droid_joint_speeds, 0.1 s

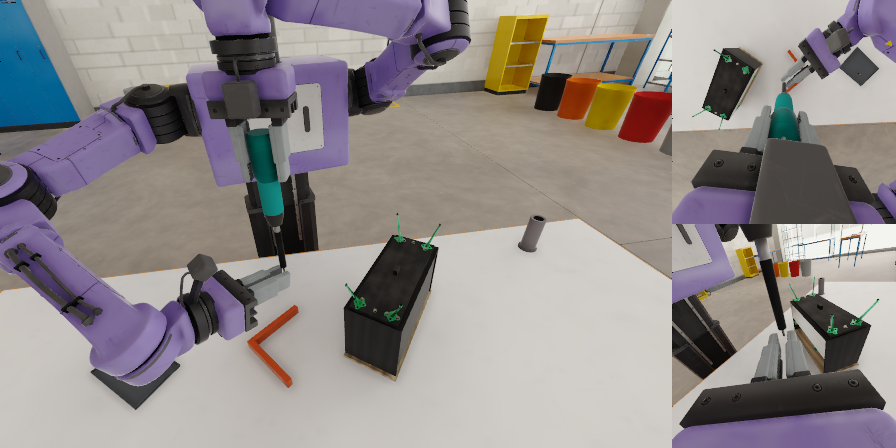R joints 76 50 84 89 9 -88 101, 437 -83 976, -46 87 -20, 89 46 0, 12. L joints 118 5 91 79 -22 -122 94, 432 -72 1168, 1 0 -100, -42 -91 0, 37. Torso joints 763. Base. Camera 824 -102 1334, -79 25 -56, 33 94 -4

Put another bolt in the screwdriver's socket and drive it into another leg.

[0.15, -0.01, -0.03, -0.18, 0.09, -0.29, 0.17, 0.88, 0.01, 0.07, 0.00, 0.10, 0.01, 0.01, 0.02, 1.00, 0.000, 0.000, 0.000, 0.00]
